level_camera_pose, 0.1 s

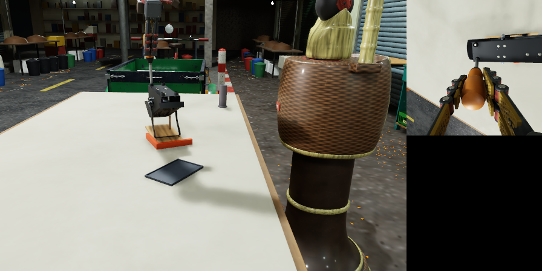R -194 79 1247, -14 93 35, 28 37 -88, 35. Base. Camera 400, 0 31 95, 100 -1 0
R451520562486593535528537412035 B500500500

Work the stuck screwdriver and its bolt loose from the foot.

R454525562488593535529537412018
